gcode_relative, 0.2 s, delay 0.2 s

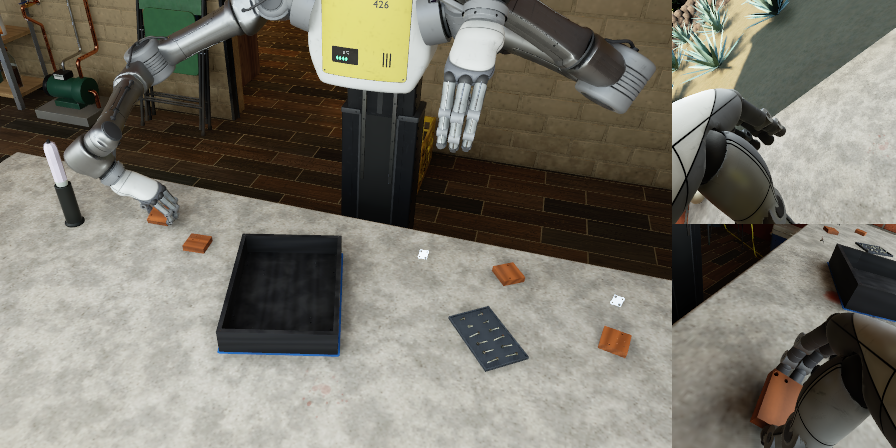R 433 -443 27, -32 -1 -95, -3 100 0, 49, tips 14 21 134, 25 85 136, 7 87 135, -11 88 132. L 612 284 472, 0 0 -100, -100 0 0, 104, tips 9 10 133, 25 -112 135, 6 -113 135, -11 -113 131. Base. Camera 1424 364 863, -76 -26 -59, -32 95 0

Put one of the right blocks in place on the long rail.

T1 G91 G1 X1.6 Y0.3 Z34.1 A0.0 B0.0 C0.0 S33.8
